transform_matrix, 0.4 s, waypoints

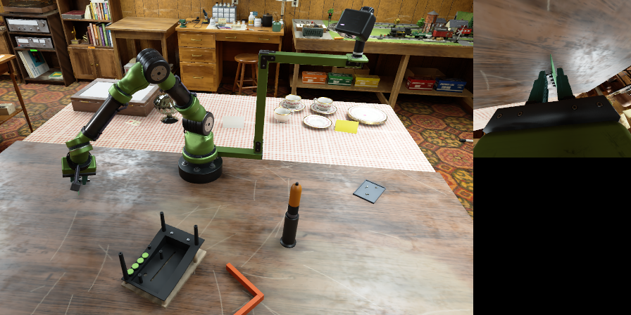R 203 -374 829, -33 -40 -85, 51 -84 19, 21. Camera 1036 231 1515, -83 -7 -55, -10 99 2
matrix: 0.790 0.514 -0.334 0.203 0.377 -0.837 -0.397 -0.374 -0.484 0.188 -0.855 0.829; gripper: 0.021

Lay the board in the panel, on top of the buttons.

matrix: 0.787 0.521 -0.332 0.196 0.379 -0.831 -0.406 -0.383 -0.487 0.194 -0.851 0.807
